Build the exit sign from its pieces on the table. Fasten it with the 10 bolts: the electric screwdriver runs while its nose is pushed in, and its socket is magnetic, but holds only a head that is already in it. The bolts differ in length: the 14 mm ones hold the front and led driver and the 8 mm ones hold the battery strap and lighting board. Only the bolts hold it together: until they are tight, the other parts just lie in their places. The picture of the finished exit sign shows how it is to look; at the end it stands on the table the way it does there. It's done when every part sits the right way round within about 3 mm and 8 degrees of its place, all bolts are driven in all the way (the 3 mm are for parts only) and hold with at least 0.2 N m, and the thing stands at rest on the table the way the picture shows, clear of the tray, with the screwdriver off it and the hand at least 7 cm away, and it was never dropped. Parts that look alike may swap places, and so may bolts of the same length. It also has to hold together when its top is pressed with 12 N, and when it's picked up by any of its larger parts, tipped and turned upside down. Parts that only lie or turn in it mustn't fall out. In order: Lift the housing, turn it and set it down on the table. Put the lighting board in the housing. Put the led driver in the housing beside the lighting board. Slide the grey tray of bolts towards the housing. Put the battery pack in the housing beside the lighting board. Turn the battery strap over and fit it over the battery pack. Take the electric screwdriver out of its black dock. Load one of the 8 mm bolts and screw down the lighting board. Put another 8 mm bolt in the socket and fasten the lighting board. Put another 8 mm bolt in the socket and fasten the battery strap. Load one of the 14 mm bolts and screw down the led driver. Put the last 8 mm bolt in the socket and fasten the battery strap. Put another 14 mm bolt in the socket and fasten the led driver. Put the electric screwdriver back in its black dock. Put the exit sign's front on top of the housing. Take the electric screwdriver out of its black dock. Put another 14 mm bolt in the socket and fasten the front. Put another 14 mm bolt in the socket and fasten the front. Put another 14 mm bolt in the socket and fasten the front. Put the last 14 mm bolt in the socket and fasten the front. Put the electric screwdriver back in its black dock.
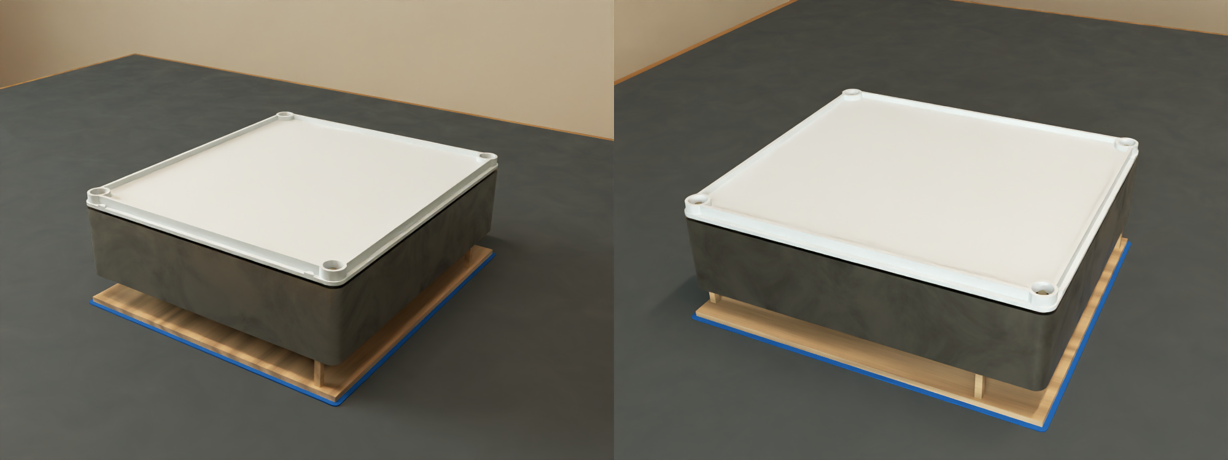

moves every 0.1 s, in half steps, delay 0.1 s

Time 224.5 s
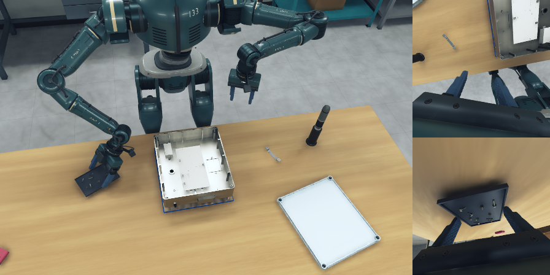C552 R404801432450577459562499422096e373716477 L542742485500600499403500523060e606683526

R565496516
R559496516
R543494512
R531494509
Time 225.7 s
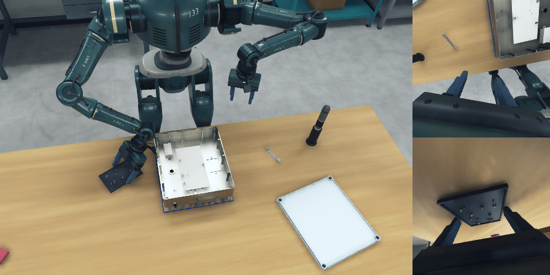C552 R426803438450577459562499422096e388725471 L542742485500600499403500523060e606683526

R502496502498500502500
hold
hold
hold
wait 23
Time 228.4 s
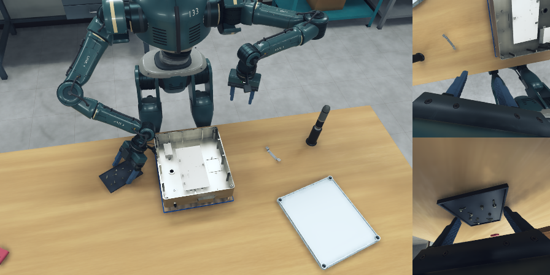C552 R427803438450576459562499422096e388725471 L542742485500600499403500523060e606683526

hold
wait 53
R500496500500500500514
R500500500500500500510
hold
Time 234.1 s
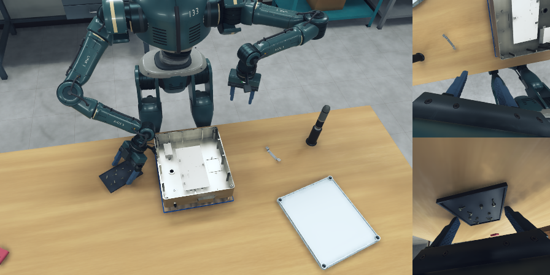C552 R427803437450576459562499422106e388725471 L542742485500600499403500523060e606683526

hold
hold
R500488502e498488496
R500470500500500500491
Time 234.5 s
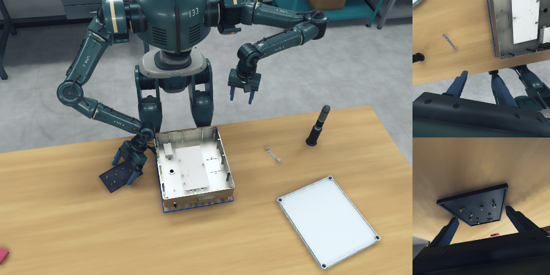C552 R427803438450576459562499422106e388725471 L542742485500600499403500523060e606683526

R502452502498506496500
R505438511497516488485
R506434519496526480500
R508440523494534473480
